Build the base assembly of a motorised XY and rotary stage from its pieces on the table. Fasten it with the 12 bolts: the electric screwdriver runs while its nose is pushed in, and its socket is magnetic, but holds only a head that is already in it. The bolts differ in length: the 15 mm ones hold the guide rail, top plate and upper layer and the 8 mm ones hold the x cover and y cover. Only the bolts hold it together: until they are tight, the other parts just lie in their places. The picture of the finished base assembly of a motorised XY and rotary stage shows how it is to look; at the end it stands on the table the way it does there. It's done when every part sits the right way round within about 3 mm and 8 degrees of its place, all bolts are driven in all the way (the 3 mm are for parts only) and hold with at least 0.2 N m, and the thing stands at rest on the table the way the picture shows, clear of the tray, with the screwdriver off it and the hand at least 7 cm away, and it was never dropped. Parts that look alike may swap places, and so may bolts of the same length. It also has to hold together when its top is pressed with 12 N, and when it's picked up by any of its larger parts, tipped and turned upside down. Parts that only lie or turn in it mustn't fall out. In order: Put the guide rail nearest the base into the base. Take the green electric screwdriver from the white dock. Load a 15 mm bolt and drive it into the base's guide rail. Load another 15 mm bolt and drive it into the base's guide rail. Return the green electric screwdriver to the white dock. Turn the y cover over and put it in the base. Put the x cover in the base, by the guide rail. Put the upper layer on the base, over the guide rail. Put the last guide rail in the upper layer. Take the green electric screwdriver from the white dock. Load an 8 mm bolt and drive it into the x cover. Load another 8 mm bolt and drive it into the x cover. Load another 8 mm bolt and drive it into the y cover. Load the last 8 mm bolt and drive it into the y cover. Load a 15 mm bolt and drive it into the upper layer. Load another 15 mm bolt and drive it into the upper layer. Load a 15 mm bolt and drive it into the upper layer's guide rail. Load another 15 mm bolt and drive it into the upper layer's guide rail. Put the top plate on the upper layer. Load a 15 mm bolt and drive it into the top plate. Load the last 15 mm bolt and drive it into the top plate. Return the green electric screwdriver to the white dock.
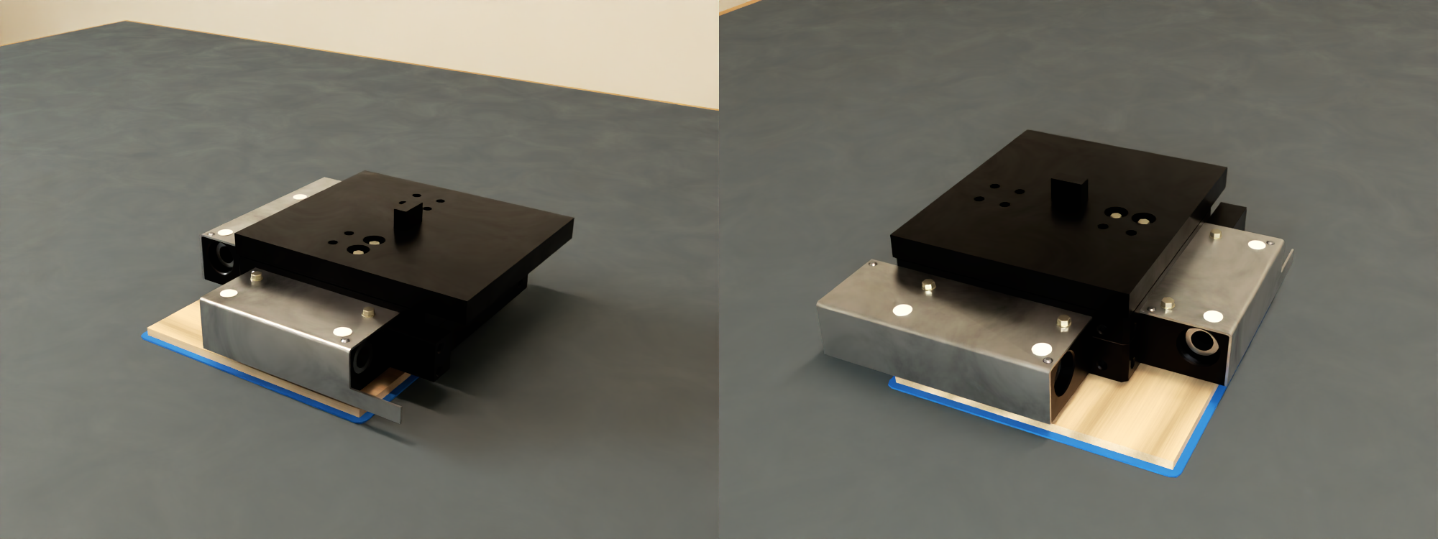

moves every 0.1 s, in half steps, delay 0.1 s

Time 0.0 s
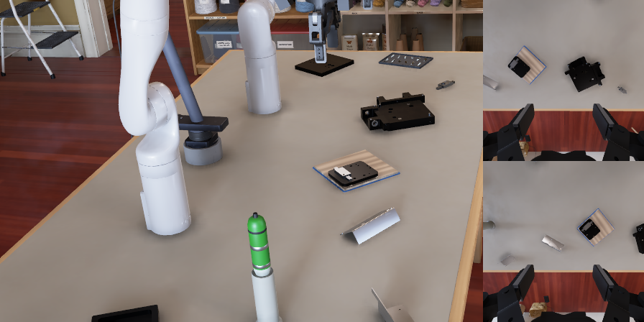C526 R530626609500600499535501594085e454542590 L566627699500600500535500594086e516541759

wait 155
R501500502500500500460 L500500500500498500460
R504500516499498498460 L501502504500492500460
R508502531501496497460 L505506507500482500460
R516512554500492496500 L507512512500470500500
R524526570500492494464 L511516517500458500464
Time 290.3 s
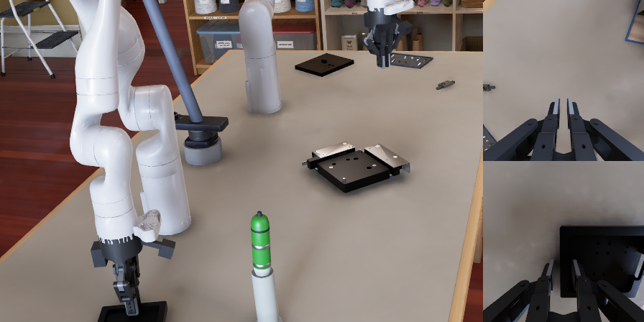C526 R427711533500600495500495400026e433554555 L576675726500600500417500444011e527544761

hold
R500500500500500500474
hold
hold
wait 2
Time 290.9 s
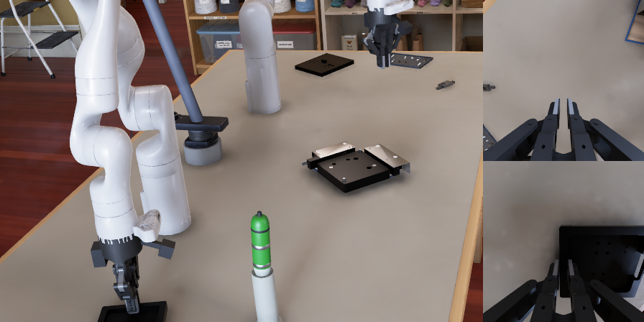C526 R427711533500600495500495400011e433554555 L576675726500600500417500444011e527544761

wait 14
R501498502
R501496502
R501484502
R502470499
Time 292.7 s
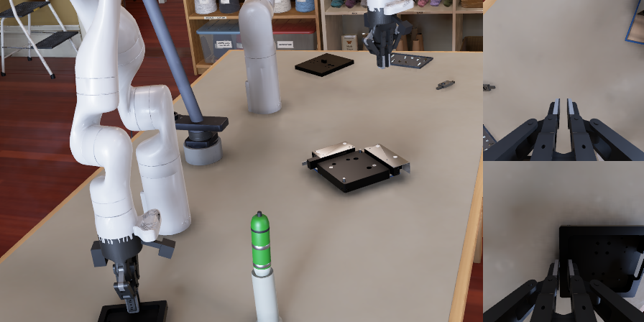C526 R427711533500600496500496400011e433554555 L576675726500600500417500444011e527544761

R501452497498502501500
R503438497498506501500
R507424497497514499500
R516414498499522498500
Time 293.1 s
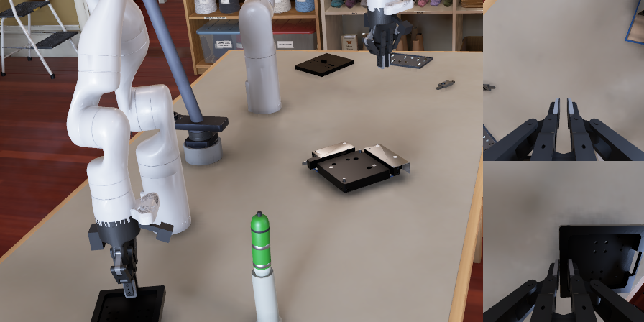C526 R428698533500600496495496400012e439547569 L576675726500600500417500444011e527544761

R523412498502528499500e542470589
R528414496500532500500e542478582
R531422497500532500500e530484574
R532428499500532500500e517488566
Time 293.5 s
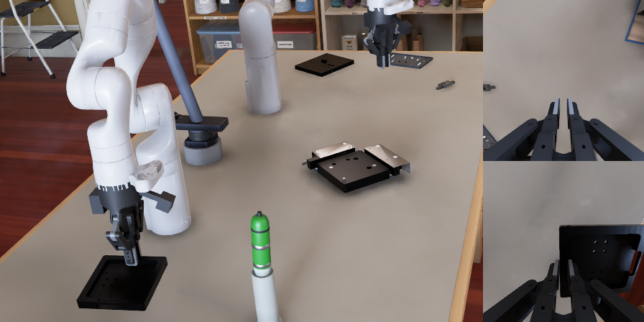C526 R432683533500600497476497403012e445542583 L576675726500600500417500444011e527544761

R532434499502532499500
R539446502499530498500e503492548
R550464507499528498500
R558476512500530500500e510498531
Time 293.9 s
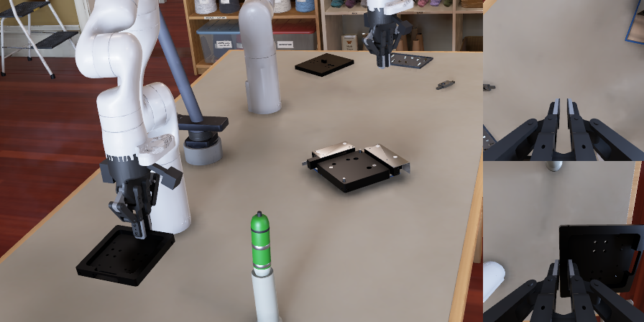C526 R441670534500600498453498412012e447540597 L576675726500600500417500444011e527544761

R563484513500530500500
R568494517500528500500e520500518
R573500517499526498500e530502516
R574500521500528500500e537504518
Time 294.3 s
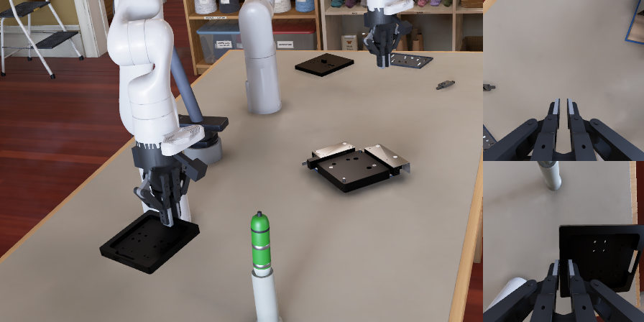C526 R455668537500600499435499424012e452540601 L576675726500600500417500444011e527544761

R573498524500530500500e538504522
R574496525500532500500
R569498529500530500500
R567502535500530500500e520504524
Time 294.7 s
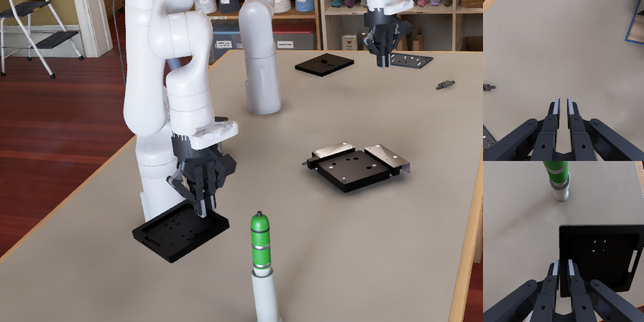C526 R470668543499600499419499441012e458541606 L576675726500600500417500444011e527544761

R562504539500530500500
R557500543500528500500
R552498547500526500500
R551498549502528499500
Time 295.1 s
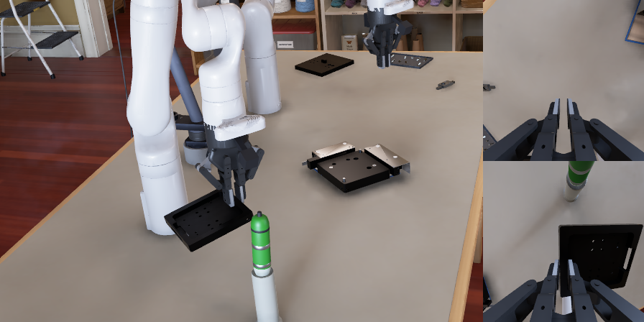C526 R482668551499600500409499459012e460541611 L576675726500600500417500444011e527544761

R552498551502528499500e508504531
R554496552500528500500
R555496554501530502500
R558500562503534501500
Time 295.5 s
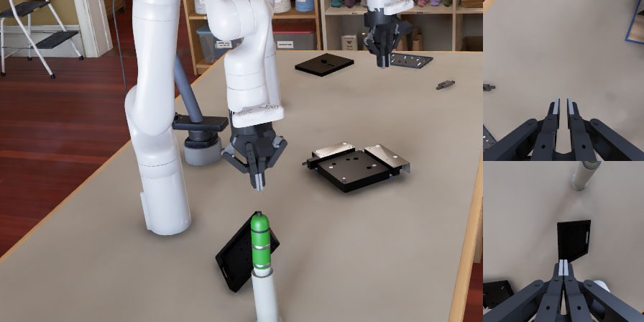C526 R493668562500600500402500479000e462542618 L576675726500600500417500444011e527544761

R496500495500498500500
hold
hold
R496500501 L500500500
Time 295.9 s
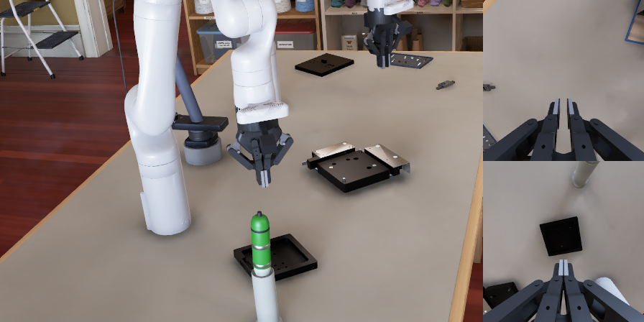C526 R493668562500600501402500479000e462542618 L576675726500600500417500444011e527544761

R497500499
L500500500
hold
hold
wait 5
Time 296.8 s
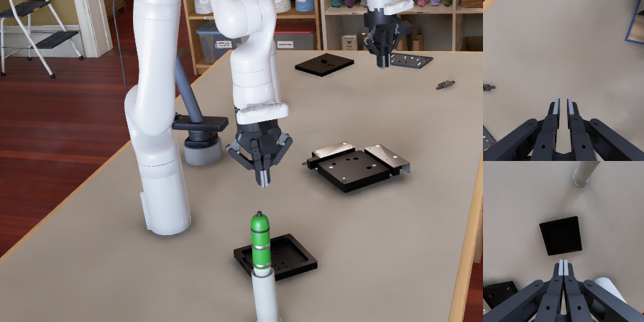C526 R493668562500600500402500479000e462542617 L576675726500600500417500444011e527544761

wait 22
R499500498
R499502496
R495504487500500500540
R487510471500500500540
R481512456499500498540
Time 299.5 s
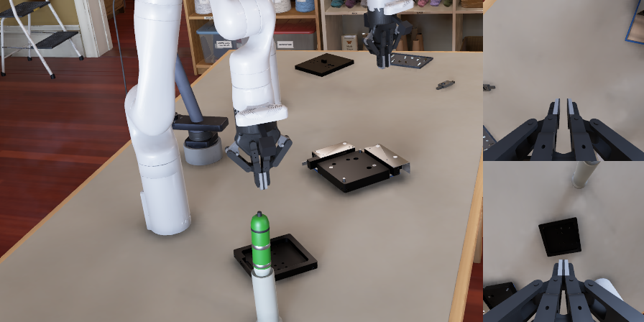C526 R492669559499600500402500478022e464543616 L576675726500600500417500444011e527544761

R481512450499500498529
R486508456
R492504473
R496502489
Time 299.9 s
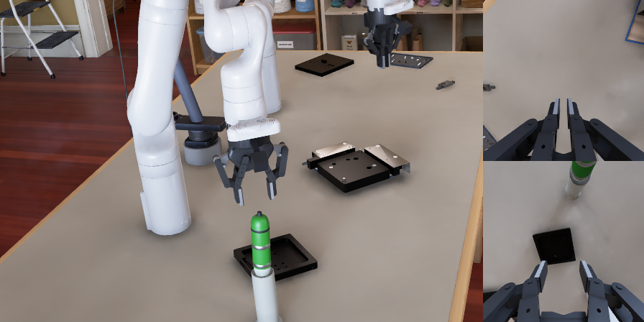C526 R489671551500600500402500478051e470544611 L576675726500600500417500444011e527544761

R499502496
hold
hold
hold
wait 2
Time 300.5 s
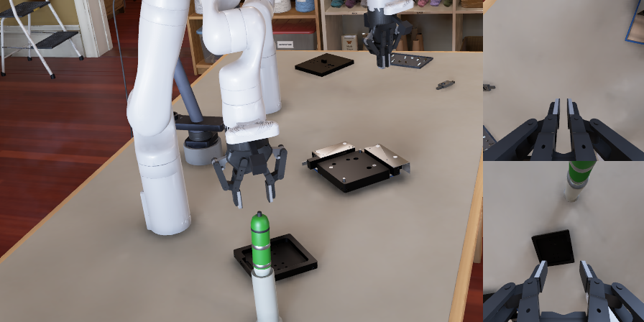C526 R488671550500600500402500478051e470544611 L576675726500600500417500444011e527544761

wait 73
R501500502500498500500
R503502501500492500476
R506504504500484500500
R506508504500472500500
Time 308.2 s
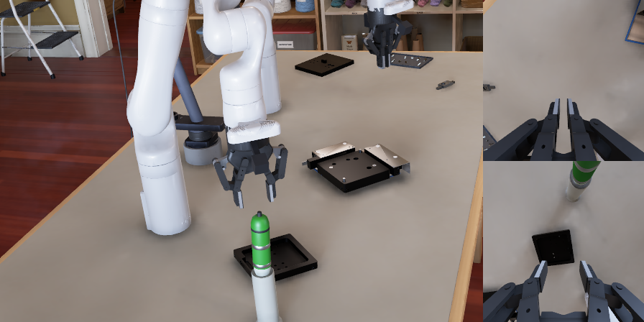C526 R489671550500600500403500475045e470544611 L576675726500600500417500444011e527544761

R507510508500460500500e499500496
R510510509500452500500
R513512512500448500500
R513512512500446500500
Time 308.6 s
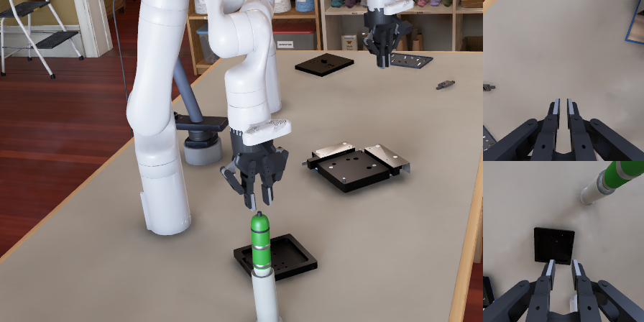C526 R491673552500600500415500448027e470544610 L576675726500600500417500444011e527544761

R513514512500446500500
R512514510500446500500
R511514513500446500500
R511512511500446500500
